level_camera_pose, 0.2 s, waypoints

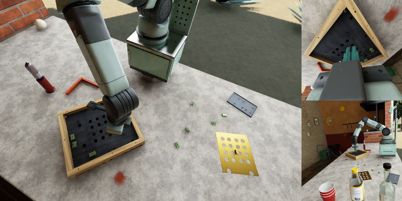R -109 529 199, -22 97 2, -10 0 -99, 6. Camera 644, 5 84 54, 100 -6 0
R473632300478597502490500401006

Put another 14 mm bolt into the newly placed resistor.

R460633299482598501506502400000
